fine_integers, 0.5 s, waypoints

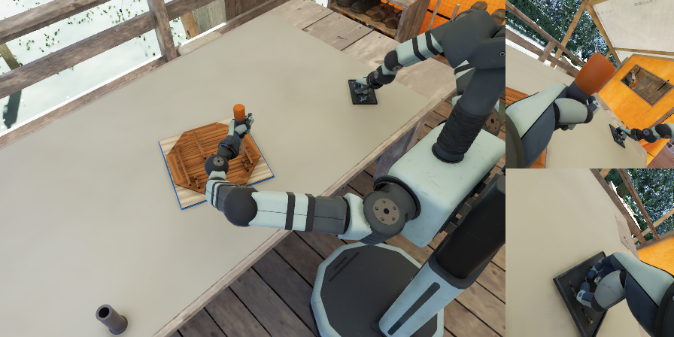R 514 -370 2, 0 0 -100, 90 -43 0, 3, tips 15 28 91, 15 51 92, 5 36 62, -8 34 55. L 546 151 199, -27 -96 4, -96 27 1, 0, tips 29 -54 86, 17 -31 59, 5 -30 58, -8 -27 53. Base. Camera -72 676 994, 48 -39 -79, -66 -75 -4
51423,-37019,168,26529,16821,-72,327,1480,2787,9056,1511,5114,9165,530,3635,6228,-835,3389,5544,54635,15103,19888,9839,-12862,10175,0,2933,-5360,8603,1694,-3056,5850,459,-2994,5784,-775,-2735,5277,0,0,0

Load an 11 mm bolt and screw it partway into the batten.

51376,-37041,88,26530,16822,-70,0,1480,3287,9056,1636,4427,9170,525,3666,6239,-833,3389,5554,54637,15097,19936,9861,-12895,10169,60,2790,-5601,8397,1850,-3771,4653,459,-3894,4784,-854,-3738,4478,-2,-13,-1
